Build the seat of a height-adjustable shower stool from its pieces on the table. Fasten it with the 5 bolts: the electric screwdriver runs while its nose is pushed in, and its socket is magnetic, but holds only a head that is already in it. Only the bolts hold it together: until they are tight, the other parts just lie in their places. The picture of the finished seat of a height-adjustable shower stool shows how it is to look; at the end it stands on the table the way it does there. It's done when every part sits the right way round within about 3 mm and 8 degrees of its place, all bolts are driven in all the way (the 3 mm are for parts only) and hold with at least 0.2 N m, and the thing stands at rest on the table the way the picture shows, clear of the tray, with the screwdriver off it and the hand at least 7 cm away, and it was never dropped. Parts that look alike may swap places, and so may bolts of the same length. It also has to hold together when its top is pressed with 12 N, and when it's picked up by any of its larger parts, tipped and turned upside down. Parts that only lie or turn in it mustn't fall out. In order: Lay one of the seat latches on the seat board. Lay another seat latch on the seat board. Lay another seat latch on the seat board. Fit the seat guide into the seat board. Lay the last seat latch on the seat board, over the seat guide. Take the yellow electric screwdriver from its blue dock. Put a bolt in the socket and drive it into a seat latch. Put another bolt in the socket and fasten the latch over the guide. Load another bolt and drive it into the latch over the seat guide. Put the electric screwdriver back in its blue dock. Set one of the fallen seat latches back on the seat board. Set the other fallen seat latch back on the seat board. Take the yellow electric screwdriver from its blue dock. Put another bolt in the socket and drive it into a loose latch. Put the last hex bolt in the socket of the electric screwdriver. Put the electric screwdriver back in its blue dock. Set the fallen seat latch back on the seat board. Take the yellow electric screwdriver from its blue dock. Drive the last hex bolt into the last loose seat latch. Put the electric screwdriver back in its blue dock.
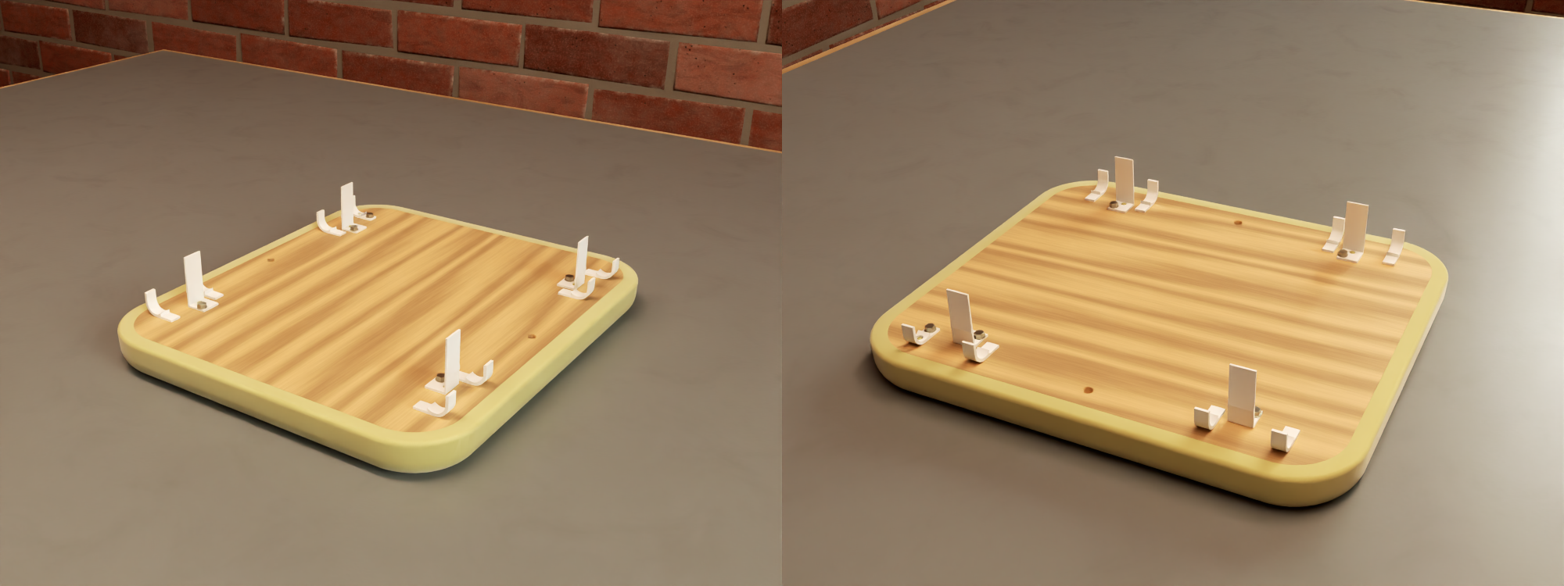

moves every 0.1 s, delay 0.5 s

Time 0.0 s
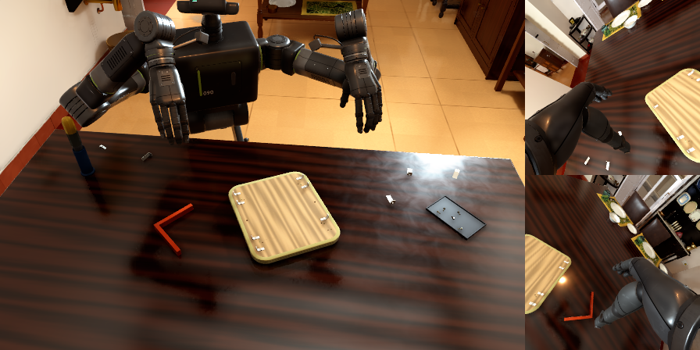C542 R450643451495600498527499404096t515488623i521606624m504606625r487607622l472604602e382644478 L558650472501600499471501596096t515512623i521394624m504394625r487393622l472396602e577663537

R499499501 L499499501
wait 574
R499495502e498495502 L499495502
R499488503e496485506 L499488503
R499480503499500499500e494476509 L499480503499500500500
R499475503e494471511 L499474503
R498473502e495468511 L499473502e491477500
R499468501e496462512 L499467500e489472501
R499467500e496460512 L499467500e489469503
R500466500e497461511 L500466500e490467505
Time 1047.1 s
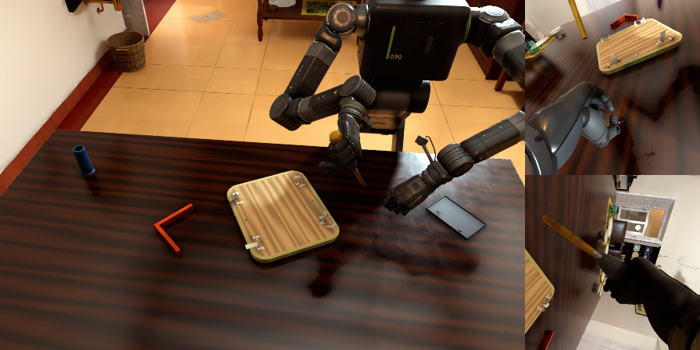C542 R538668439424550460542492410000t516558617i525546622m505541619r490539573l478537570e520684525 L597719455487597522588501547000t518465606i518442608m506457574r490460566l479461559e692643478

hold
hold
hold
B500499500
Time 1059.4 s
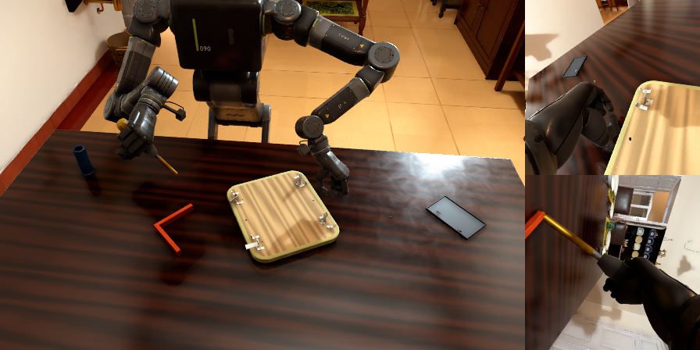C542 R408668452424550459543492410000t517559617i525546622m505541619r490539573l478537570e382685531 L551720466491597476407501537000t518465606i518442608m506457574r490460566l479461559e589646533

L530505499500481500500
L531506499500480500500e497501495
L531506499500481499500
L531505499500481499500
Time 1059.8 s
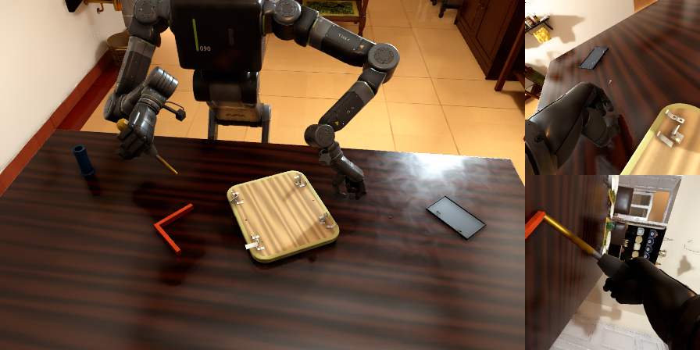C542 R408668452424550459543492410000t517559617i525546622m505541619r490539573l478537570e382685531 L565723465498597475400501509000t518465606i518442608m506457574r490460566l479461559e589647533

L531506500500481500500
L526505499500484500500
L519503499500488499500
L511500500500492499500
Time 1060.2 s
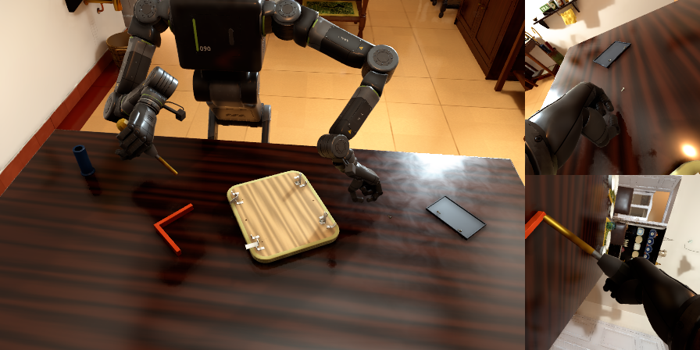C542 R408668452424550459543492410000t517559617i525546622m505541619r490539573l478537570e382685531 L578726464505597476402500481000t518465606i518442608m506457574r490460566l479461559e588648532

L504499501
hold
hold
hold
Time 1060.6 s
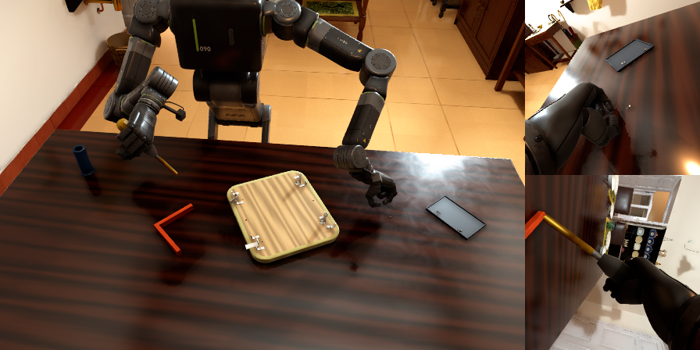C542 R408668452424550459543492410000t517559617i525546622m505541619r490539573l478537570e382685531 L590729463511597478410501457000t518465606i518442608m506457574r490460566l479461559e586649530

hold
hold
hold
hold
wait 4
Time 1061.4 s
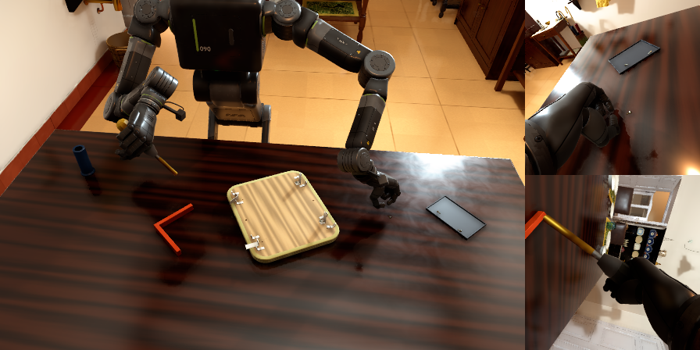C542 R408668452424550459543492410000t517559617i525547623m505542619r490539573l478537570e382685531 L593729463513597478412501453000t518465606i518442608m506457574r490460566l479461559e585650529

hold
hold
hold
hold
hold
Rt506510494
hold
hold
Rt506509495
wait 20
Ri495491496
hold
hold
hold
hold
hold
hold
hold
hold
hold
hold
hold
hold
hold
hold
hold
hold
L500499500
Rt507509495 L503501493499498500500
L507503485499495500500
L506506485499495500500
L504508490500496500500
L502509496500498500500
L500509500
L500506501
hold
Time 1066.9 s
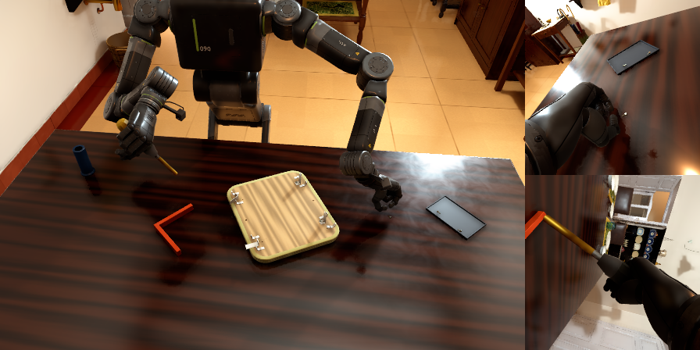C542 R408668452424550459543492410000t517559617i524547623m505542619r490539573l478537570e382685531 L594730460513597478413501450000t518465606i518442608m506457574r490460566l479461559e583652526

L499499501
hold
hold
Li500501500
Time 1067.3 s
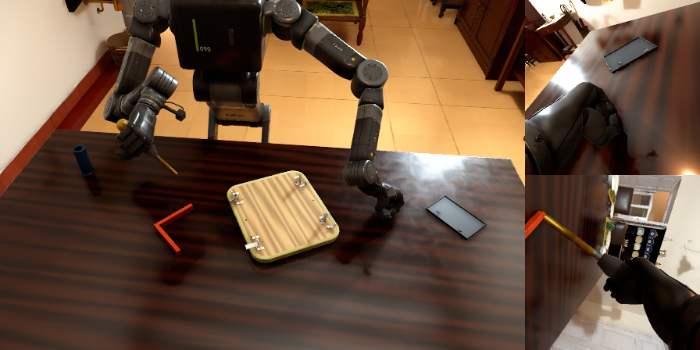C542 R408668452424550459543492410000t517559617i524547623m505542619r490539573l478537570e382685531 L596735457514597479415500447000t518465606i518442608m506457574r490460566l479461559e579655523

Lt500496500i501505500
hold
Li500505500
Lt500497500i500504500
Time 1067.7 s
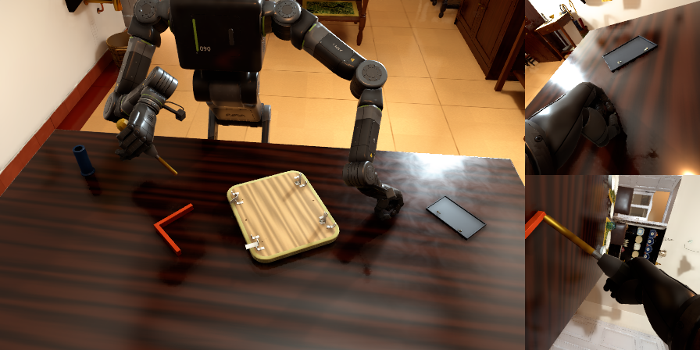C542 R407668452424550459543492410000t517559617i524547623m505542619r490539573l478537570e382685531 L596735457514597479415501447000t518464606i518442608m506457574r490460566l479461559e579655523

Lt500500499i500502499
Lt500498498i500503498m500500497r500500497l500500498
hold
Ri495489495 Lm500500497r500500497l500500497
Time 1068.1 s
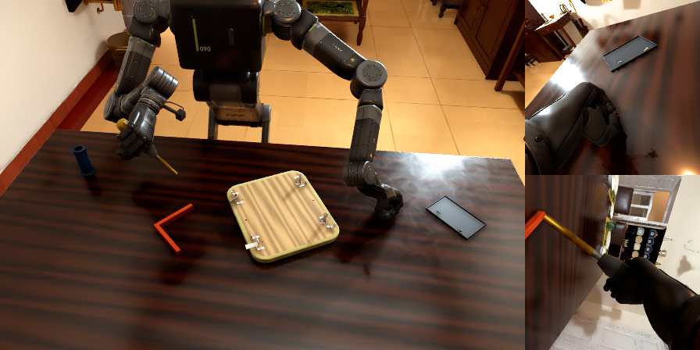C542 R408668452424550459543492410000t517559617i524547623m505542619r490539573l478537570e382685531 L595735457514597479415501447000t518461606i519445608m506457574r490460566l479461559e579655523

Lm500500497r500500497
Lm500500497r500500497l500499498
Ri496489495 L500496501t501497499i501503499m500500497r500500497l500499498
L500492501m500500497r500499498
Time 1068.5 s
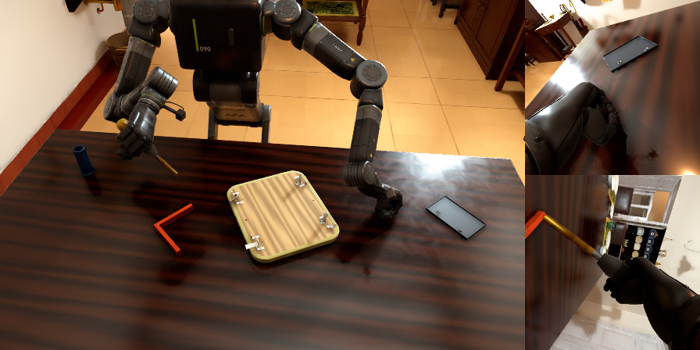C542 R408668452424550459543492410000t517559617i524547623m505542619r490539573l478537570e382685531 L596735457514597479415501447000t518461606i519447608m506457573r490460565l479461559e579655523

L500488501m500499498r500499498l500499498
Rt507508495i494489494 L499488501i500503498m500499498e504492500
L499491501r499499498
Rt506508496
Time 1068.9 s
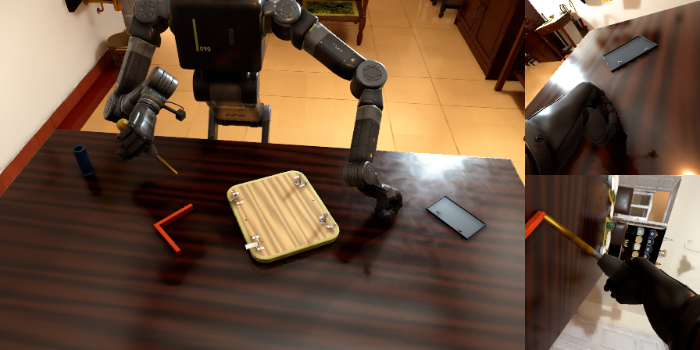C542 R408668452424550459543492410000t516559617i524548623m505541619r490539573l478537570e382685531 L595735457514597479415501447000t518461606i519448607m506457569r490460561l479461555e579655523

L499497501l500500499
Rt506509495
Rt506509495
hold
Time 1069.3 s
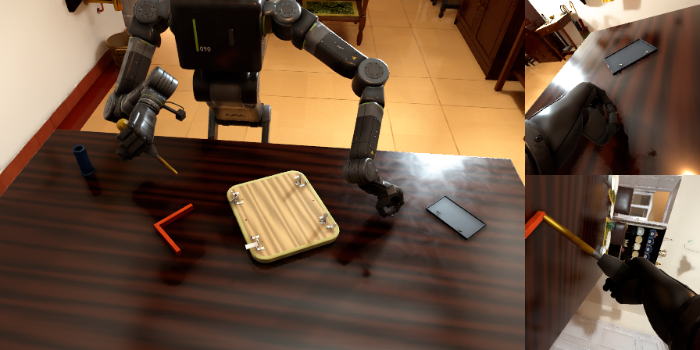C542 R408668452424550459543492410000t518559617i526546623m505542619r490539573l478537570e382685531 L596732457514597479415501447000t518461606i519448608m506456565r490459559l478459553e580653524

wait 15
R503500501 L497498501500501501500
R515505499 L490495501501505504500t500497498
R528510497 L483492501502509508500
R534514497 L478490500503512510500
R531516497 L475489500503513512500
